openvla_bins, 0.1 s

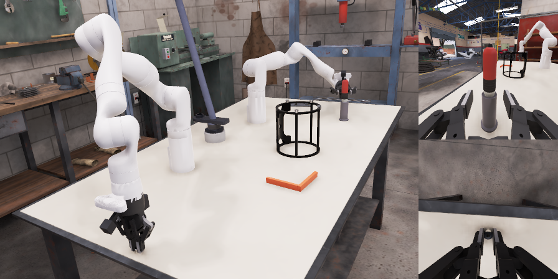R -192 272 951, 8 94 34, -87 -10 49, 15. L 702 -244 1874, -25 34 -90, -96 -1 27, 54. Camera 588, -8 -94 -34

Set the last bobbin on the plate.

128 126 127 128 128 128 24 128 128 128 128 128 128 160
